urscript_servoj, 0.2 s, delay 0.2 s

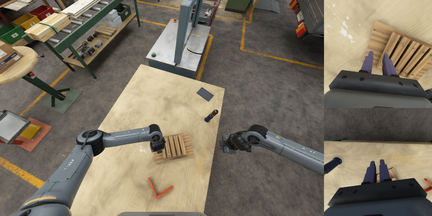R joints 64 76 -102 115 -57 -20 43, 307 -387 168, 0 1 -100, -99 16 0, 14. L joints 49 16 -94 92 -75 -41 2, 309 32 90, 2 2 -100, 34 -94 -1, 29. Torso joints 576. Base. Head 0 64. Camera 222 1 928, 44 0 -90, 0 -100 0
servoj([1.1108, 1.3245, -1.7770, 2.0086, -1.0012, -0.3545, 0.7494]) # right
rq_move(217) # right
servoj([0.8530, 0.2732, -1.6401, 1.6026, -1.3105, -0.7217, 0.0351]) # left
rq_move(177) # left
set_torso([0.576])
set_base([0.000, 0.000, 0.0000])
set_head([0.0022, 1.1183])

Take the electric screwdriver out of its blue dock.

servoj([1.1093, 1.3228, -1.7779, 2.0100, -0.9998, -0.3569, 0.7521]) # right
servoj([0.8525, 0.2760, -1.6406, 1.6058, -1.3110, -0.7228, 0.0359]) # left
set_base([-0.005, 0.020, 0.0397])
set_head([0.0038, 1.1185])
